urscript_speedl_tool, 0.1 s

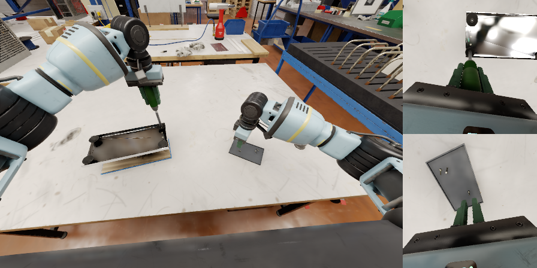R 173 481 357, 0 100 0, -56 0 -83, 12. L -183 303 426, 1 100 0, -100 1 -8, 31. Base. Camera 541, 0 76 65, 100 0 0

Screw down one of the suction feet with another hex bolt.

speedl(in_tool([0.000, 0.000, 0.000, 0.00, 0.00, 0.00]), a=5) # right
rq_move(227) # right
speedl(in_tool([0.009, 0.004, -0.002, 0.00, 0.00, 0.00]), a=5) # left
rq_move(253) # left
set_base([0.000, 0.000, 0.00])
